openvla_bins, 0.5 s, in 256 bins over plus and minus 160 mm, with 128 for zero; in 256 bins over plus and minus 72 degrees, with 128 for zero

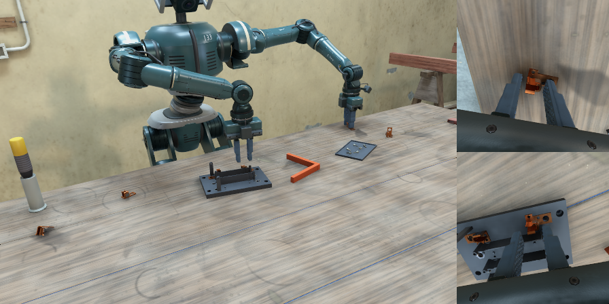R 49 16 1123, 6 91 40, 97 -15 20, 26. L 500 -118 1485, 7 91 40, 18 38 -91, 30. Base. Camera 529, -6 -92 -40

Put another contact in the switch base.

126 111 120 128 128 128 61 128 128 128 128 128 128 25 128 128 128
